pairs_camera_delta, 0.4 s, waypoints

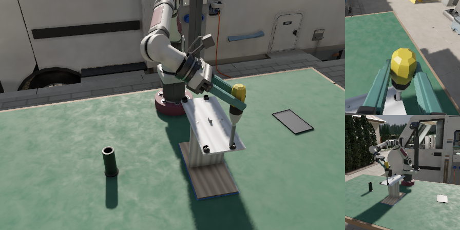R 168 -36 732, 85 49 18, -16 57 -80, 33. Camera 745, 0 -81 -58

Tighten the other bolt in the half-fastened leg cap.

position x=+0 y=+4 z=+3 rotation rx=+0.1 ry=+0.0 rz=+0.0 grip=-33
